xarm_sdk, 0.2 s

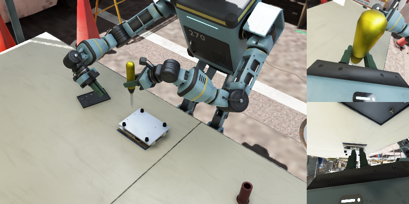R 583 -250 91, -13 75 -65, -93 -32 -19, 11. L 574 -65 254, 30 -81 -50, -94 -35 0, 35. Base. Camera 1340 746 1136, -56 -49 -67, -66 75 0
right.set_servo_cartesian([582.9, -250.3, 91.5, -164.2, 47.2, -59.3])
right.set_gripper_position(83)
left.set_servo_cartesian([574.4, -65.4, 253.8, -179.8, -59.7, -69.9])
left.set_gripper_position(272)
base.move(0.0, 0.0, 0.0)

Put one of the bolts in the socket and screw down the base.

right.set_servo_cartesian([599.3, -285.3, 78.2, -169.7, 24.2, -55.4])
left.set_servo_cartesian([584.8, -21.4, 240.9, -179.9, -59.7, -69.8])
left.set_gripper_position(195)
